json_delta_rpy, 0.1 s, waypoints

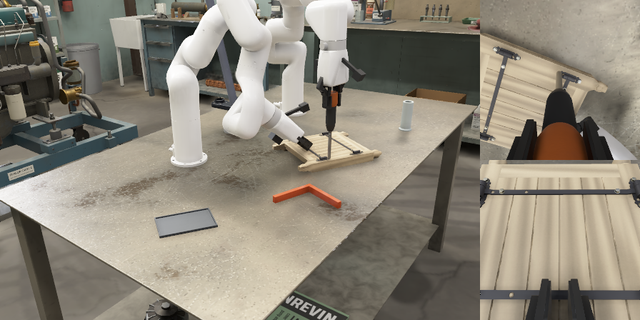R 374 -96 58, 39 65 -66, 86 -51 0, 14. L 478 -111 226, 4 -2 -100, -16 -99 2, 37. Camera 1088 -1303 596, -58 71 -39, 78 62 -3

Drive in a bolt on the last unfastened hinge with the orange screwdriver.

{"right": {"position": {"x": -1.2, "y": -0.4, "z": -4.8}, "rotation": {"roll": -0.9, "pitch": 0.4, "yaw": -0.1}}, "left": {"position": {"x": -1.4, "y": 0.3, "z": -6.2}, "rotation": {"roll": 0.3, "pitch": 0.4, "yaw": -0.7}, "grip": 0.00}}
